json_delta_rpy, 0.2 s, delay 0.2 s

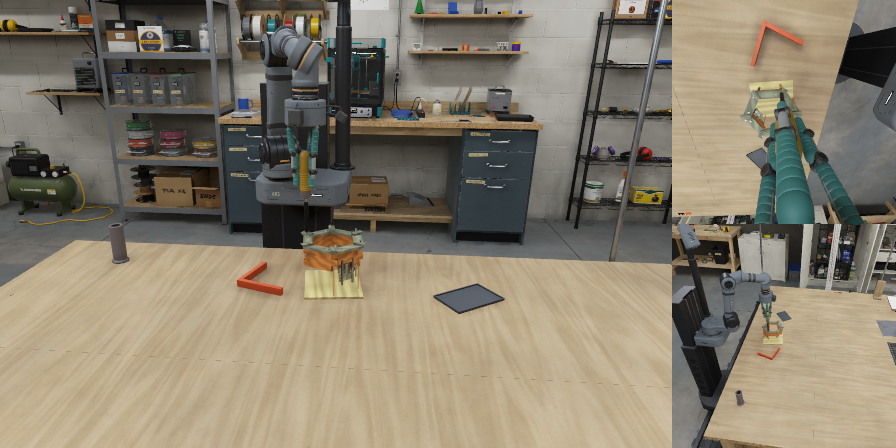R 451 119 277, 3 -1 -100, -68 -74 -1, 30. Base. Camera 1675 315 595, -94 -9 -33, -10 100 0

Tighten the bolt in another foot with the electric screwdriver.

{"arm": {"position": {"x": -0.1, "y": 0.4, "z": -1.6}, "grip": 0.16}}
